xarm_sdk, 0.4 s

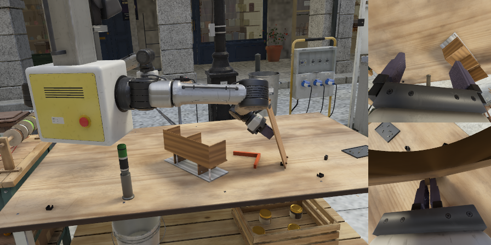R 404 -647 144, -5 -79 -62, -100 6 -1, 7. L 443 -63 323, 0 0 -100, 0 -100 0, 94. Base. Camera -921 -699 629, 90 31 -30, 30 -95 -6
right.set_servo_cartesian([404.2, -646.6, 143.8, -179.2, -52.0, -94.4])
right.set_gripper_position(63)
left.set_servo_cartesian([442.8, -63.1, 323.2, 180.0, 0.0, -0.2])
left.set_gripper_position(850)
base.move(0.0, 0.0, 0.0)

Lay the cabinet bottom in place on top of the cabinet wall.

right.set_servo_cartesian([408.0, -656.7, 170.5, -179.8, -52.0, -93.9])
right.set_gripper_position(4)
left.set_servo_cartesian([442.8, -63.2, 323.3, 179.9, 0.0, -0.2])
base.move(-0.2, -0.1, 0.0)
